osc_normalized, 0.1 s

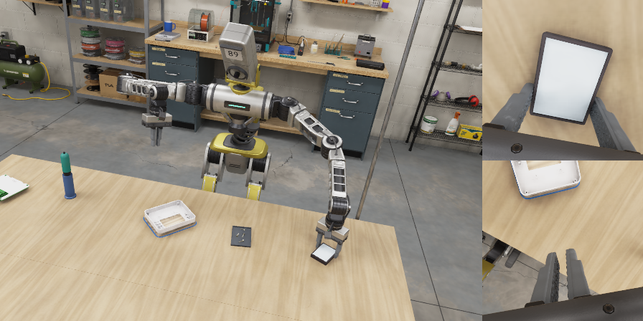R 380 -277 264, 20 0 -98, 71 -69 15, 11. L 524 477 14, -1 1 -100, -48 -88 0, 68. Base. Camera 1748 286 1036, -86 -13 -49, -20 98 9

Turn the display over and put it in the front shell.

[0.000, 0.000, 0.000, 0.000, 0.000, 0.000, 0.81, 0.000, 0.000, 0.012, 0.000, 0.000, 0.000, -0.06, 0.000, 0.000, 0.000]
